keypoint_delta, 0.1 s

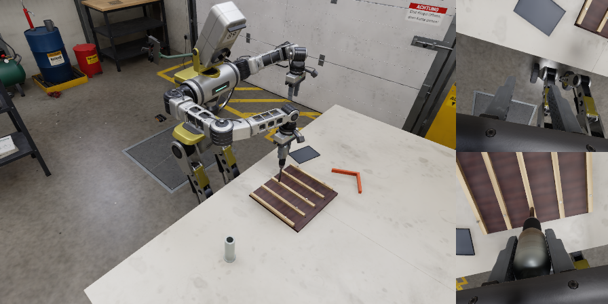R 246 813 983, 1 100 0, -73 0 -68, 36. L 324 692 1290, 1 100 0, -65 0 -76, 44. Base. Camera 1011, 0 63 77, 100 0 0

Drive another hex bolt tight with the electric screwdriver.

R500505500492501493507501506 L501500500
